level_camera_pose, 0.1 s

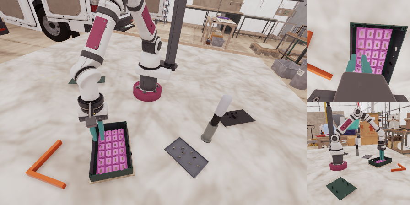R -154 430 320, 0 100 -4, 98 0 21, 13. Camera 1258, 6 62 78, 99 -10 0
R461608330500600496598500521013

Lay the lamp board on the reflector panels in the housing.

R461606330501600497598500521013
